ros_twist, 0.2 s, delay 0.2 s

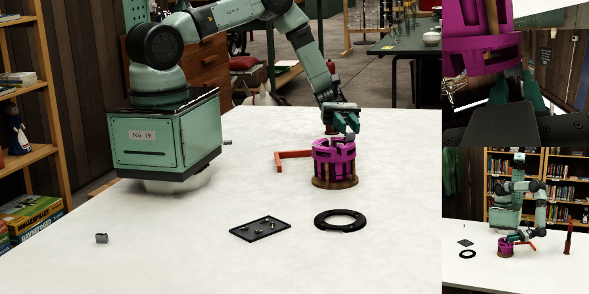R 455 121 139, 46 -88 -12, 87 48 -13, 25. Camera 847 -1475 603, -41 86 -29, 91 40 -8

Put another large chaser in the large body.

twist: {linear: {x: 0.002, y: 0.001, z: -0.006}, angular: {x: 0.00, y: 0.00, z: 0.00}}
gripper: {position: 0.000}
